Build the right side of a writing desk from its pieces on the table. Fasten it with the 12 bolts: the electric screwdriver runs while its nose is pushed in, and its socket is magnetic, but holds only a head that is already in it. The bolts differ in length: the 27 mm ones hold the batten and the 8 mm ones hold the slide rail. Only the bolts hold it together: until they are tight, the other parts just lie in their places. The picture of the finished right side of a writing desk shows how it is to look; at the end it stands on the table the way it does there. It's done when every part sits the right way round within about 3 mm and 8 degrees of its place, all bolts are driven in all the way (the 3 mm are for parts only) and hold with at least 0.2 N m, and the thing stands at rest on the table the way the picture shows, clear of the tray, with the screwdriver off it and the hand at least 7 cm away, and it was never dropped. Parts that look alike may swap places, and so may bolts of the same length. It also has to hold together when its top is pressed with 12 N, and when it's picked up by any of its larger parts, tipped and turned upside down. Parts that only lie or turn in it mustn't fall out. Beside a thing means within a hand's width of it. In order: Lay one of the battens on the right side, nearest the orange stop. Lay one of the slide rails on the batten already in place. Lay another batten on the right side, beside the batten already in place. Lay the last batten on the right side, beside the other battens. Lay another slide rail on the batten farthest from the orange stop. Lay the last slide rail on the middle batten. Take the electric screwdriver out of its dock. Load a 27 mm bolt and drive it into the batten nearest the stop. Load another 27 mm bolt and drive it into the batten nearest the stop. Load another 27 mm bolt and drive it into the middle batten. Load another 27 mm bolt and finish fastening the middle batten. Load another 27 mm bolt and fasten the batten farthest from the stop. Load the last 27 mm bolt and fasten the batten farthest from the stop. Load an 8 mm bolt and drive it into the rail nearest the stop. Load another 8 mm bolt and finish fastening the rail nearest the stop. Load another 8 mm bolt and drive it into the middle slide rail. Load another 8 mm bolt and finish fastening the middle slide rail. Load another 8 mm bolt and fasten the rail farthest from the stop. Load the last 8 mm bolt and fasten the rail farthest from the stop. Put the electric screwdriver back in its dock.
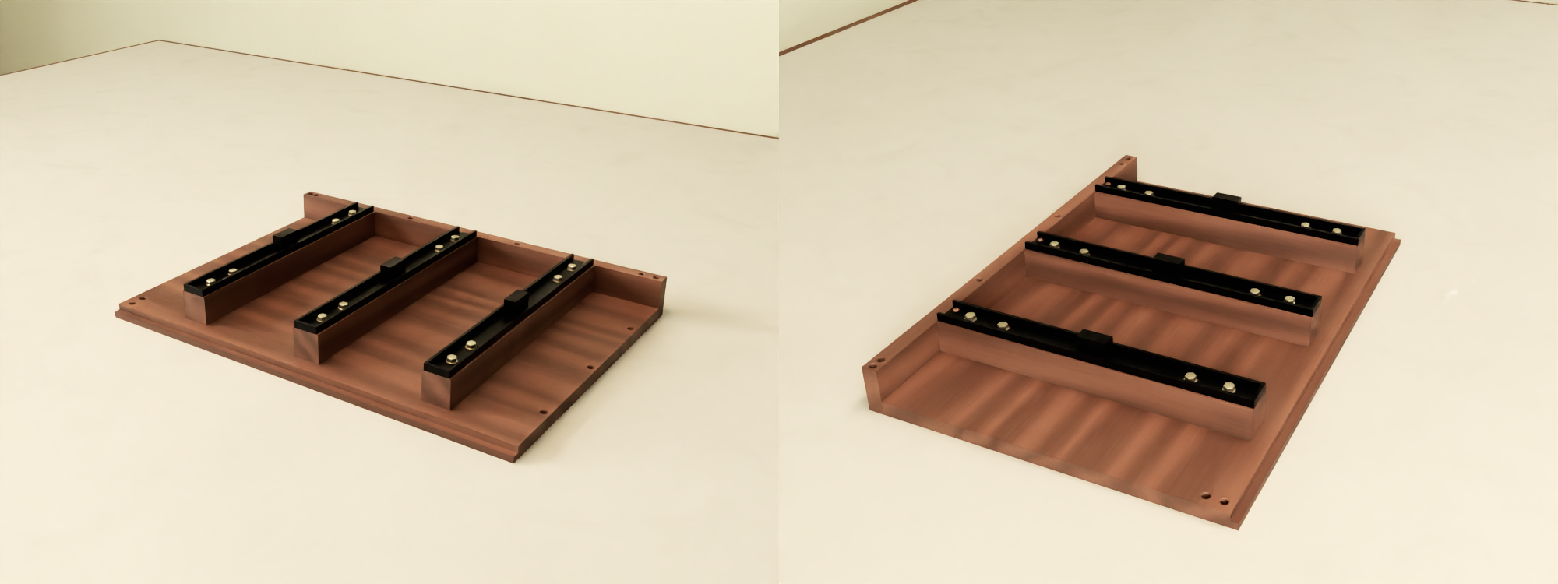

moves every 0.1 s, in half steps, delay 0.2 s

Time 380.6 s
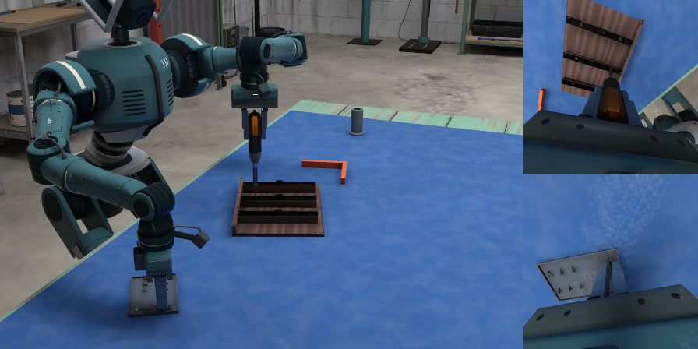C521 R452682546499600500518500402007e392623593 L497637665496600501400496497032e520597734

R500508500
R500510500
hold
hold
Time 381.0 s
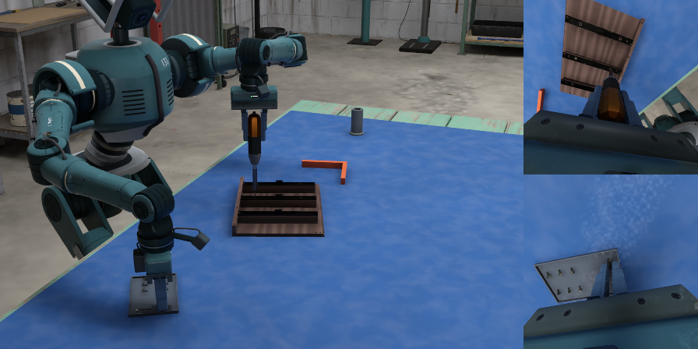C521 R452683546499600500518500402007e391623593 L497638665496600501400496497032e520597734

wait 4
R500508500
R500504500
R500502500
R500498500
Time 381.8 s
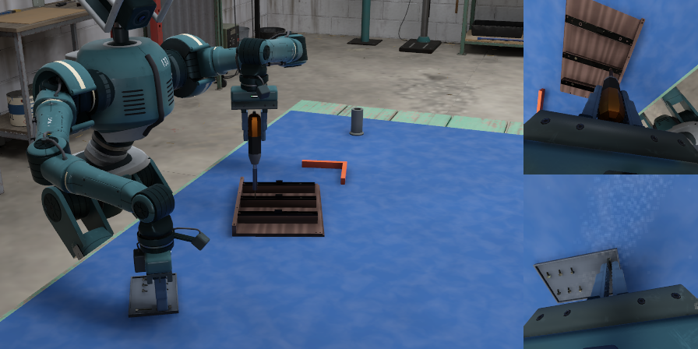C521 R452683546499600500518500402007e391624593 L497638665496600501400496497032e520597734

R500496500
R500500500
R500504500 L500498500
R500508502
R502508502
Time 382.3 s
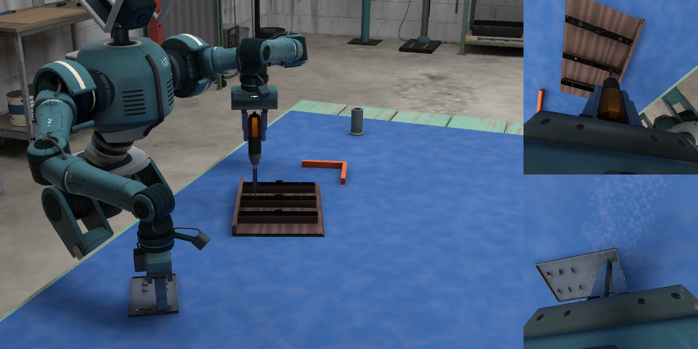C521 R452683546499600500518500402007e392623593 L497638665496600501400496497032e520597734

R500510502
R500510502
hold
hold
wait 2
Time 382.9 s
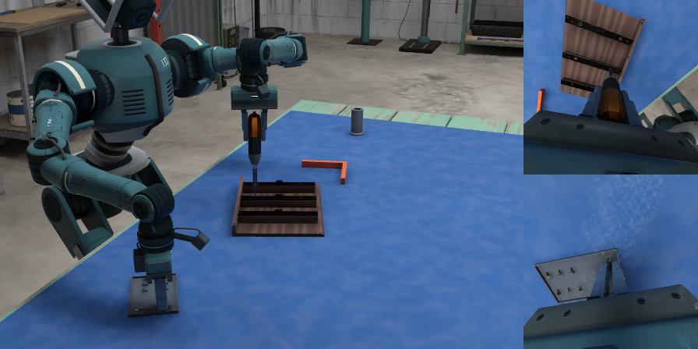C521 R452683546499600499518500402008e391624593 L497638665496600501400496497032e520597734

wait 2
R500508500
R500504500
R500500500
R500496500
R500496502
hold
R500504502
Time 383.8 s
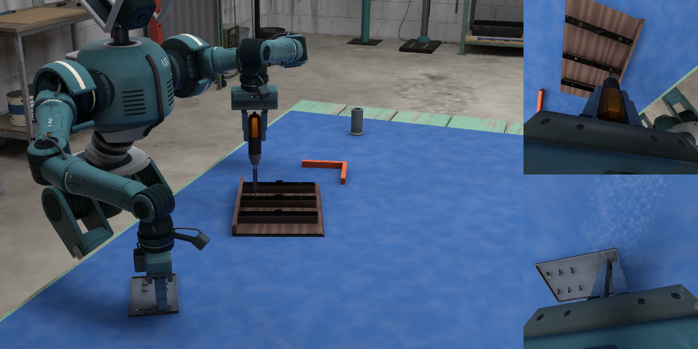C521 R452682546499600500518500402007e392623593 L497638665496600501400496497032e520597734

R498508502
R500508500
hold
R500502500
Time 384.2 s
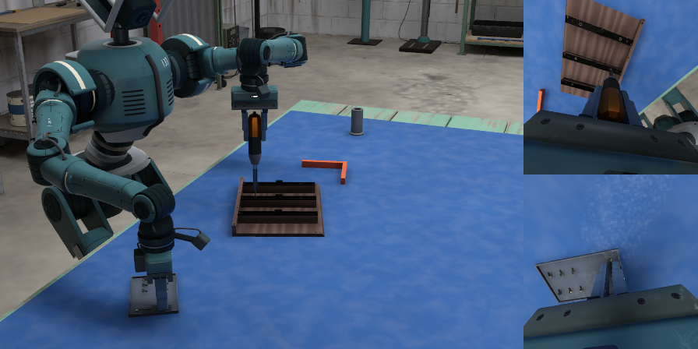C521 R452683547499600500518500402007e391624593 L497638665496600501400496497032e520597734

R500502500
hold
hold
hold
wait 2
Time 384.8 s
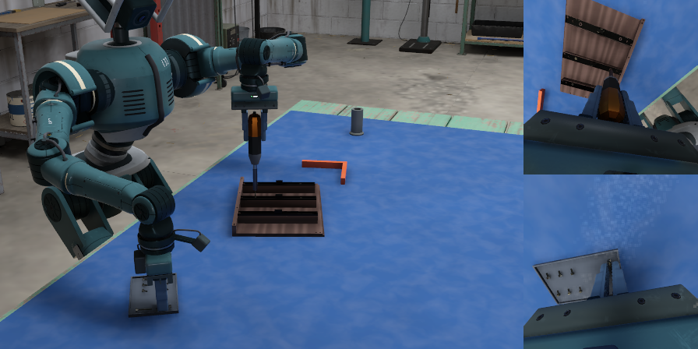C521 R452684547499600500518500402007e392624593 L497638665496600501400496497032e520597734

hold
R500502498
R501502496500500500492
hold
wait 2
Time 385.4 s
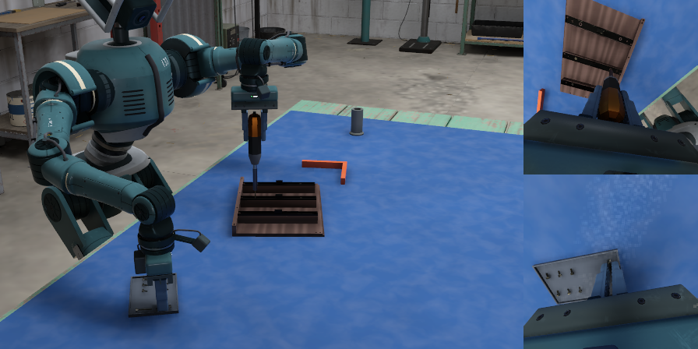C521 R452684546499600500518500402003e392624593 L497638665496600501400496497032e520597734

hold
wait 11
R500500500
R500494500 L500502500
R500484500 L500506502
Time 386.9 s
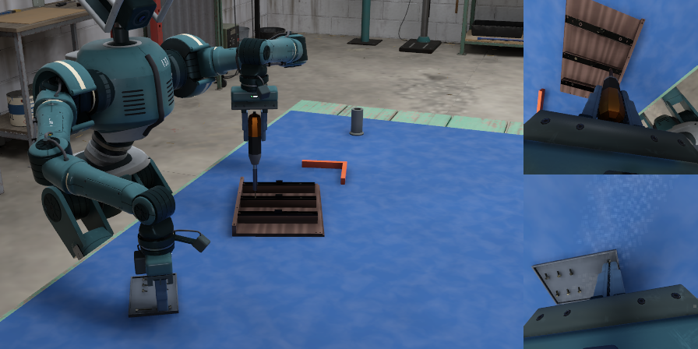C521 R452684546499600500518500402002e392624593 L497638665496600501400496497032e520597734

R498474500 L498510502
R498470502 L496512503
R500474502 L498510502
R500482500 L500506502
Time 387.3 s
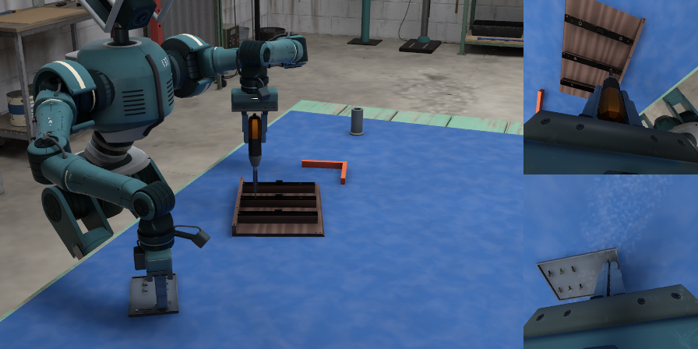C521 R452680546499600500518500402002e392622593 L497640665496600501400496497032e521598735

R500492500 L500504500
L500504500
L498502500
L498502500
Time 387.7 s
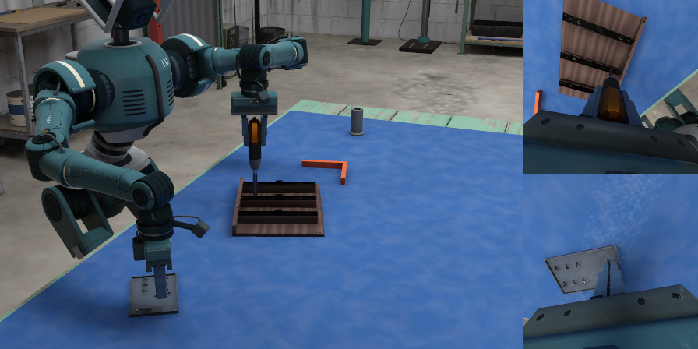C521 R452676546499600500518500402002e391621593 L497642665496600501400496497032e521599735

hold
hold
R500500500
hold
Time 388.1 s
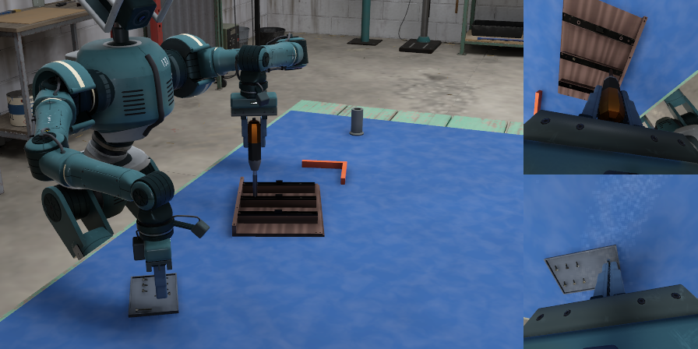C521 R452676546499600500518500402002e391621593 L496642665496600501400496497032e521599735

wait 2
L504500499
L506500497
L502500498
L494500499
L498500500
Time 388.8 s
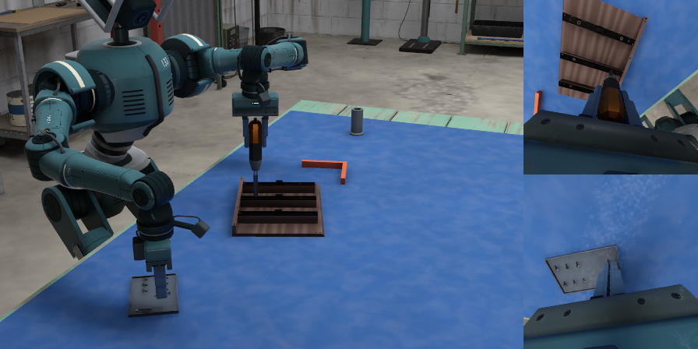C521 R452676546499600500518500402002e391621593 L497642665496600502400496497032e521599735

L504500501500500500500
hold
L497500496
L496500499
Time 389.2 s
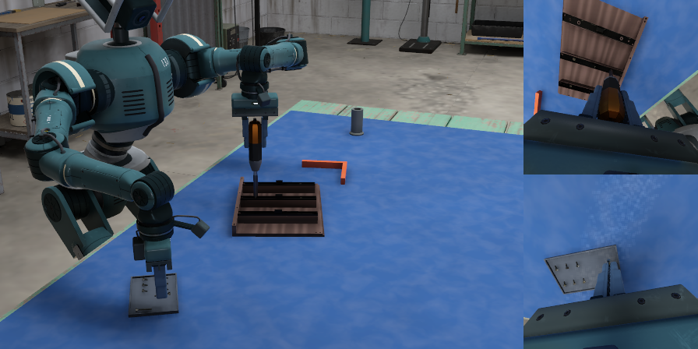C521 R452676546499600500518500402002e391621593 L497642665496600501400496497032e521599735

L501500506
L503500506
L500500500
L499500496
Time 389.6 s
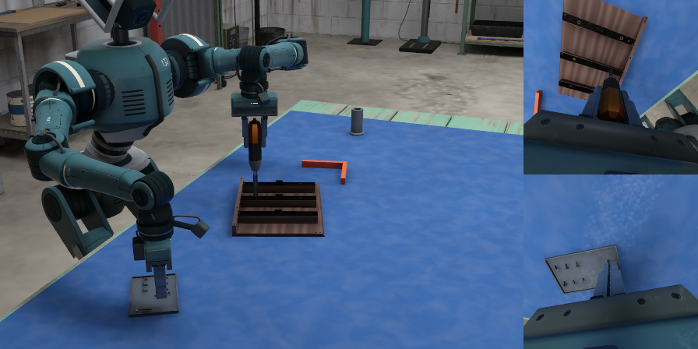C521 R452676546499600500518500402002e391621593 L497642665496600501400496497032e521599735

hold
hold
hold
Le501516496
hold
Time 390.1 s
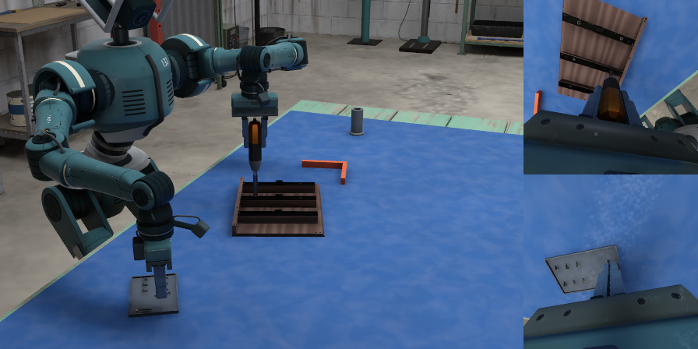C521 R452676546499600500518500402002e391621593 L497642665496600501400496497032e521599735

L500502500
L500506500
L500508500
L500508500
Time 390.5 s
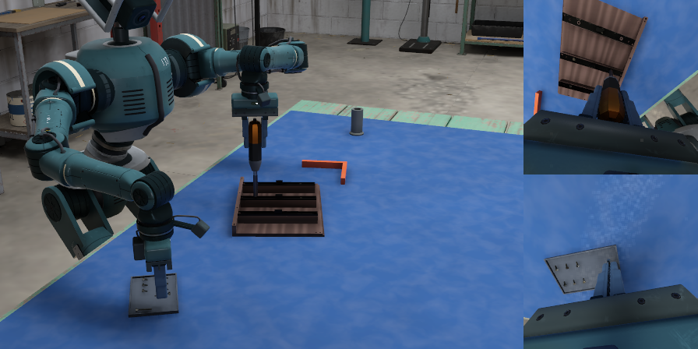C521 R452676546499600500518500402002e391621593 L497642665496600501400496497032e521601734

hold
L500508500
hold
hold
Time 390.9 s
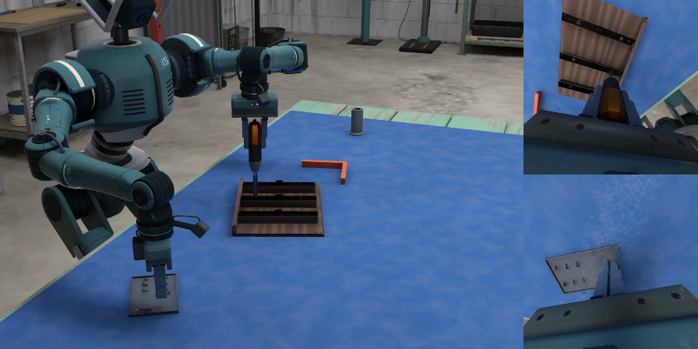C521 R452676546499600500518500402002e391621593 L497643665496600501400496497032e521602734

hold
hold
hold
hold
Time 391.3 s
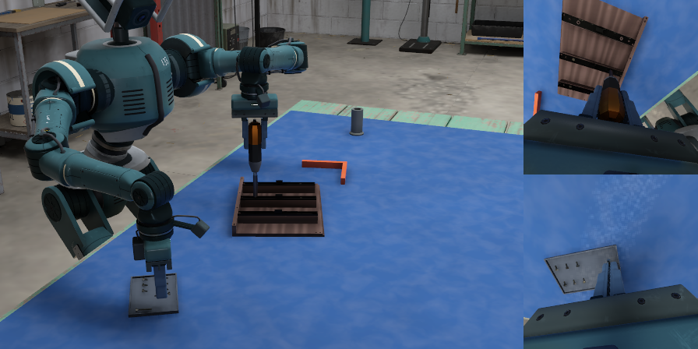C521 R452676547499600500518500402002e391621593 L497643665496600501400496497032e521602734

L500508500
hold
hold
hold
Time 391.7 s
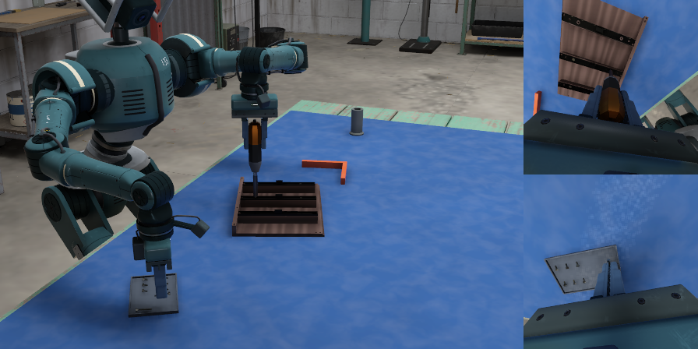C521 R452676547499600500518500402002e391621593 L497643665496600501400496497032e521602734

Le502518498
hold
hold
L500508500
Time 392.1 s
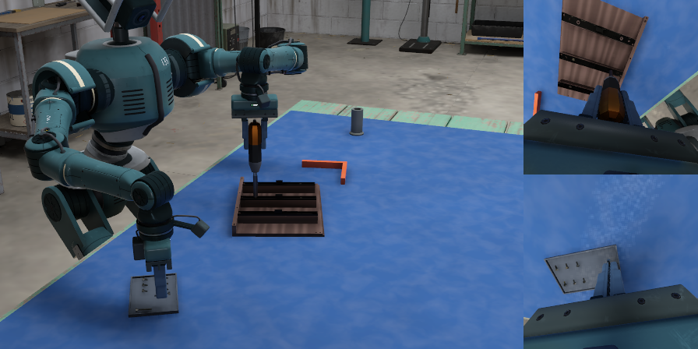C521 R452676546499600500518500402002e391620593 L497643665496600501400496497032e521603734

L500510500
hold
L500510500
hold
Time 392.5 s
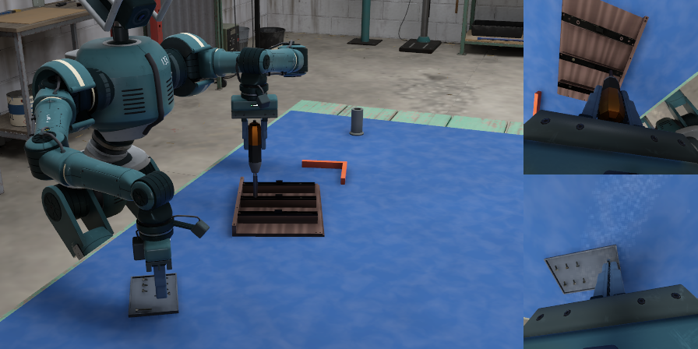C521 R452676546499600500518500402002e391620593 L497643665496600501400496497032e521604734

L502510500
hold
L500510500
L500510500
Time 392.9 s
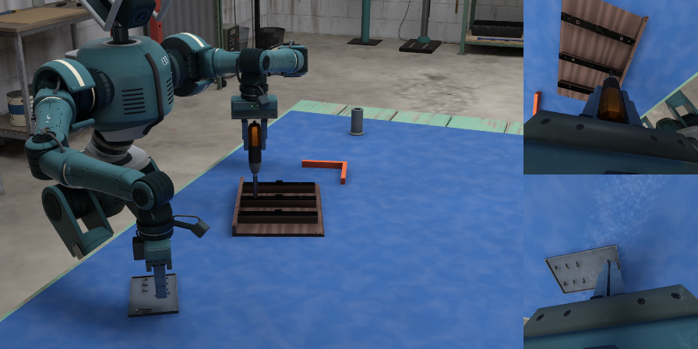C521 R452676547499600500518500402002e391620593 L497644665496600501400496497032e521604734

L500512500
hold
hold
hold
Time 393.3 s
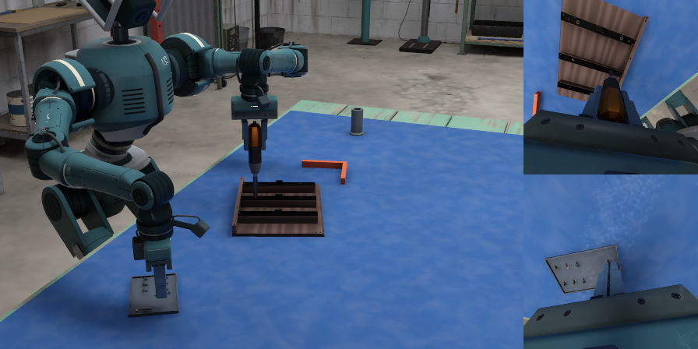C521 R452676547499600500518500402002e391620593 L497644665496600501400496497032e521604734

hold
hold
hold
hold
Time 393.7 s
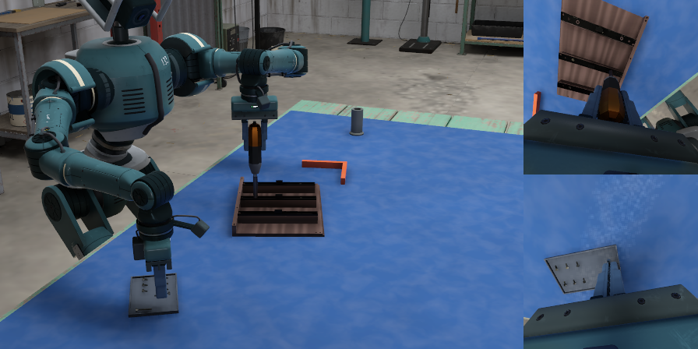C521 R452676547499600500518500402002e391620593 L497644665496600501400496497032e521604734

L500512500
hold
hold
hold
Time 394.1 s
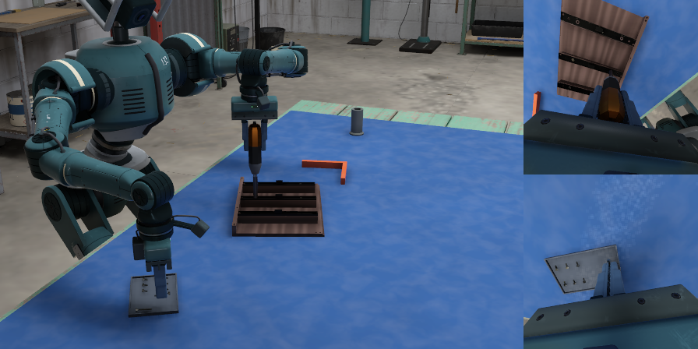C521 R452676547499600500518500402002e391620593 L497644665496600501400496497032e521604734

hold
hold
hold
hold
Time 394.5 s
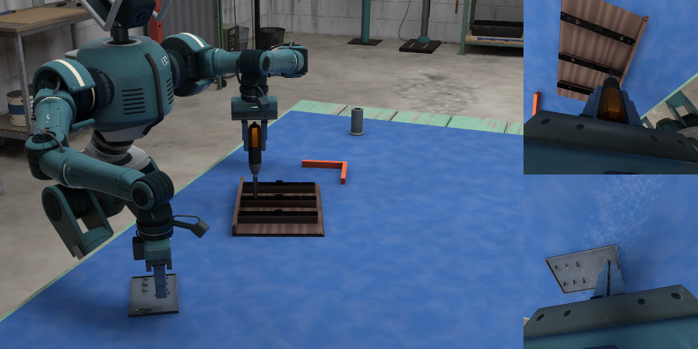C521 R452676547499600500518500402002e391620593 L497644665496600501400496497032e521604734

hold
hold
L500512500
hold
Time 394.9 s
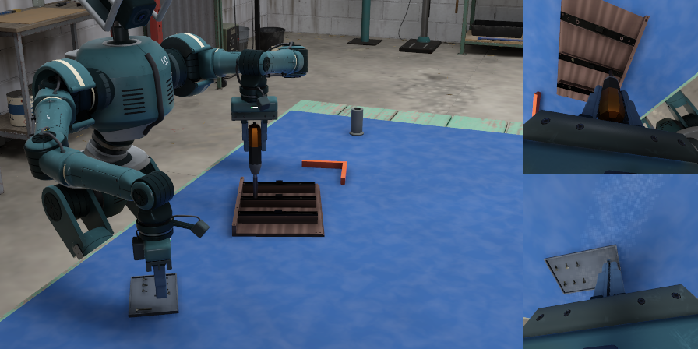C521 R452676547499600500518500402002e391620593 L497644665496600501400496497032e521604734

hold
hold
hold
hold
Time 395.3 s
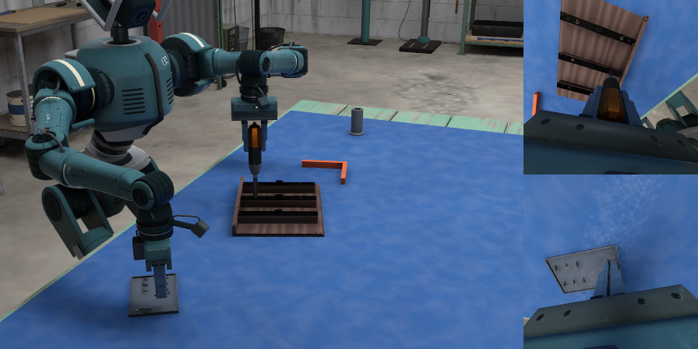C521 R452676547499600500518500402002e391620593 L497645665496600501400496497032e521605734

hold
hold
hold
hold
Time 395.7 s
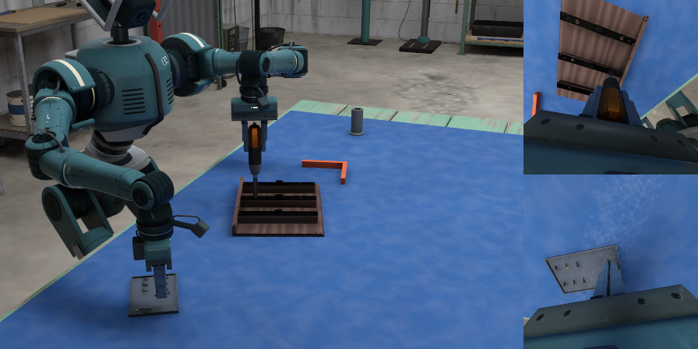C521 R452676547499600500518500402002e391620593 L497645665496600501400496497032e521605734

hold
L502510500
hold
Le501530496
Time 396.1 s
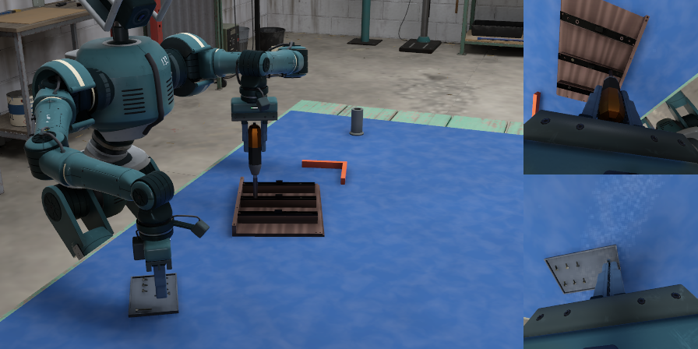C521 R452676547499600500518500402002e391620593 L497645665496600501400496497032e521605734

hold
L500512500
hold
hold
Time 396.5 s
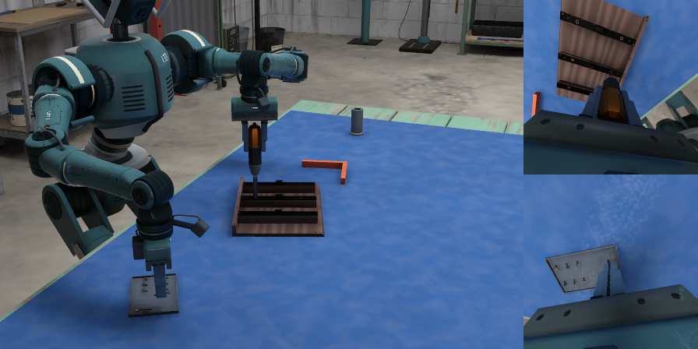C521 R452676546499600500518500402002e391619593 L497645665496600502400496497032e521608733

hold
hold
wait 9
R501500506502500498500
R505496517505496491500 L502508500e501496504
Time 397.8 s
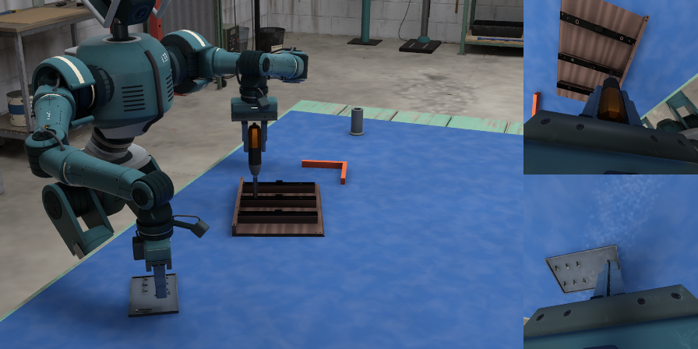C521 R452676547499600500518500402002e391619593 L497645665496600502400496497032e521608733

R512492536507488483500 L504504501501500504500
R519486564513482469500 L508502501501500508500e504490511
R525482583517478458500e422516497 L518502501501500516500
R529480594518474454500 L529504501501500526500e505510517
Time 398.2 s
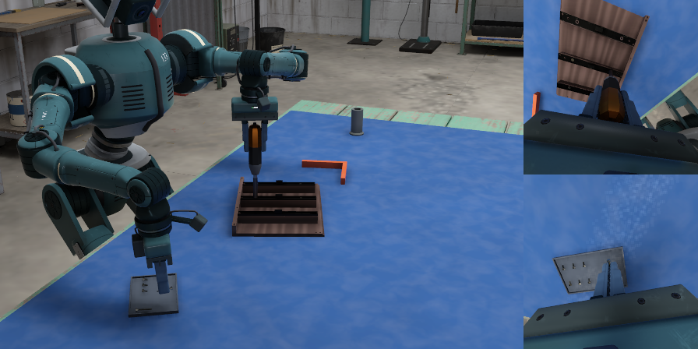C521 R453675551506600503522501403002e386619592 L497645665495600502400495497032e521607733

R530482600518472452500 L536508500502500532500
R528474603517472446500 L540508499502500534500
R526474601515474445500 L535510500501500528500
R527472599513476445500 L524508500501500520500
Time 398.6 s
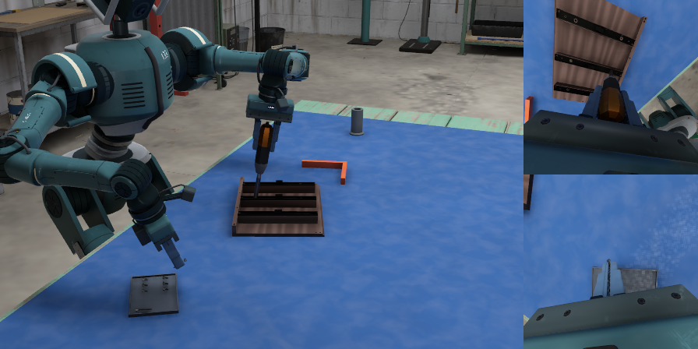C521 R459670571536591518541502409002e370622593 L503645665477597502403477497032e523608737

R527472595509478448500 L516500499500500512500
R521474588508482450500 L512488500
R517476574507486458500 L506476497500498500500e500474500
R513480551505490473500e489514504 L500468488498494500500
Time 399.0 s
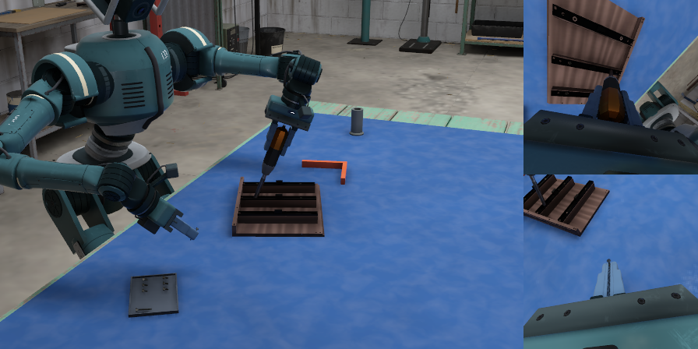C521 R465664592564568534555489417002e357625596 L509646665461592503408461497032e522611737

R511484529504494487500 L491466473492488503500e498476490
R509490515e501510496 L473466452489480508500
R503492506500498498500 L456462437485472509500e493488481
Re499508496 L445472426482468511500
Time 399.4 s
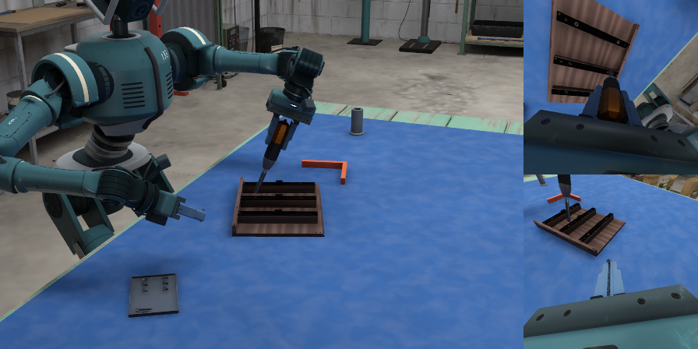C521 R468660604575552542558480421002e353627598 L509641662459591499409460493032e522607736

L441466417480464512500
L439464415480462512500
L442468421480466512500
L447472428482468511500
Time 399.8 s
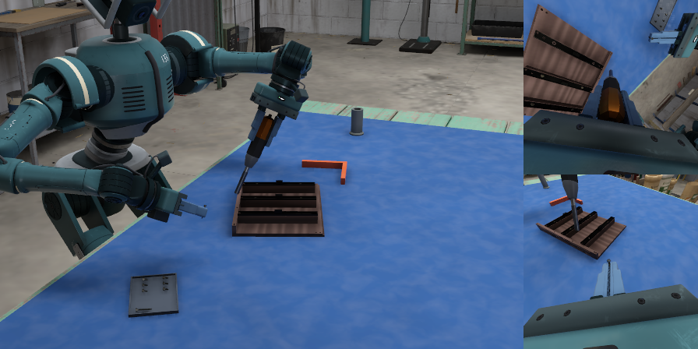C521 R468659605575551543559479422002e353628597 L497633646456587477416451477032e520605731

L457482442485474509500
L468490459489484506500
L484496476494492503500
L492502489496496501500
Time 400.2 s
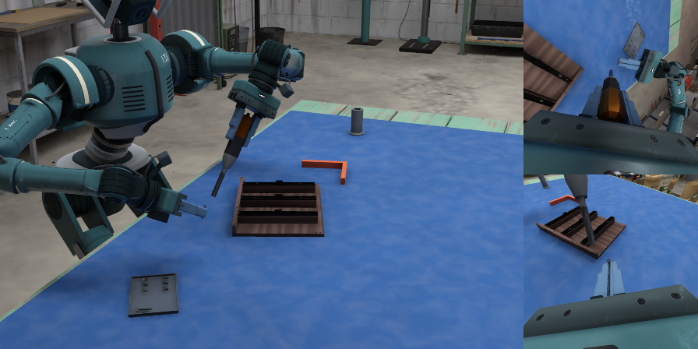C521 R468659605575551543559479422002e353628597 L485628631457579456427441465032e518605725

L499502496
hold
hold
L500498500
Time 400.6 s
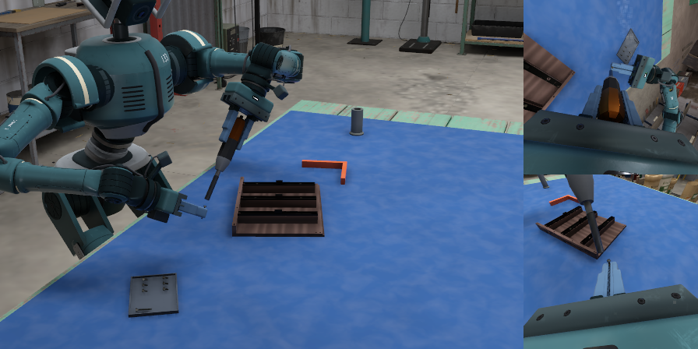C521 R468659605575551543559479422002e353628597 L483629627458577452429439464032e517606724

hold
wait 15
L499500496493512493500
L502502489484532480500
L502504487477548472500
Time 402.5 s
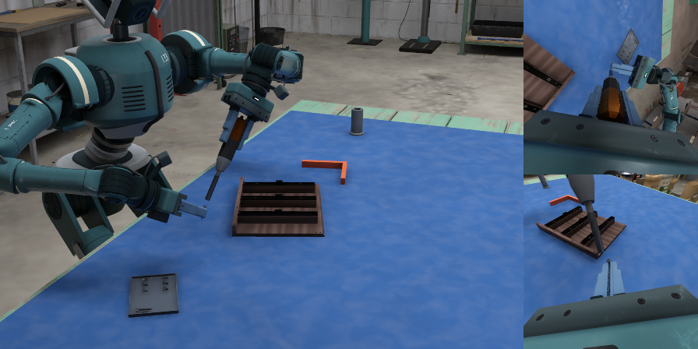C521 R468659605575551543559479422002e353628597 L483629627458577452428440466032e517606724

L500506488471556464500
L500506490472554466500
L499504494477548472500
L497502496484532480500
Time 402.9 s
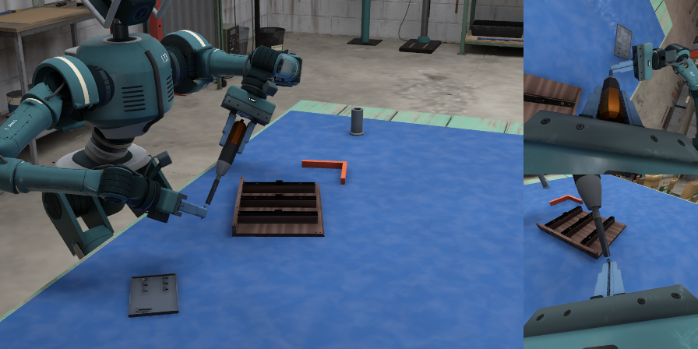C521 R468659605575551543559479422002e353628597 L483630624459578453410456506032e516607721

L495500497
L494496499503494504500
R500498502 L496496499510478512500
L496496499519462525500
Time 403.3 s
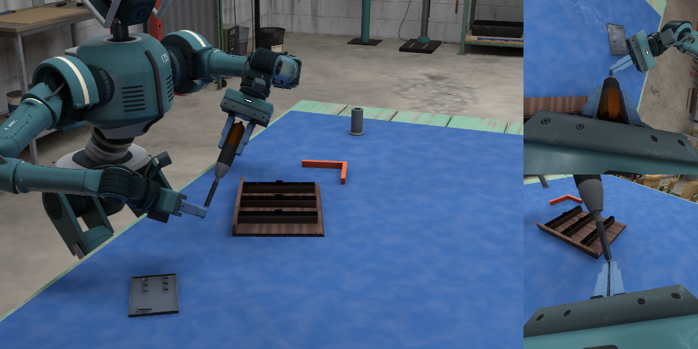C521 R468659605575551542559479422002e353628597 L483630623459579454409468526032e515608720

R500498500 L498498498524446534500
L498498498529438538500
L500498500530436542500
L502498502532434543500
